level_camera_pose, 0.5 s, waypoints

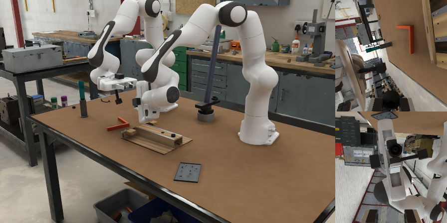R -206 412 1575, 70 4 -71, 71 6 70, 34. L -158 484 1526, -63 36 69, 7 91 -40, 21. Camera 686, 0 33 95, 100 1 0
R448603644570504429571506570034 L460621631437536569507591460021

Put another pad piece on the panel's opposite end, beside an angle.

R429600662553531421567541562044 L455631635463581545503550413015
